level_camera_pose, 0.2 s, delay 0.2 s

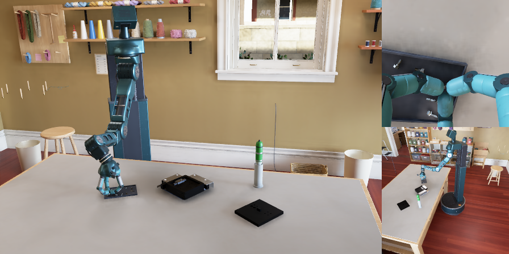R -395 782 1465, -8 99 -13, -99 -7 9, 6, tips 0 -11 135, 10 6 134, -10 6 134. Base. Camera 1548, -1 30 95, 100 3 0
R401695616492599487401493509006t500500500i500500500m500500500 B500500500

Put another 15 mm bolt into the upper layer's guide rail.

R401696616492599487401493509009t500498502i502501503m499501503
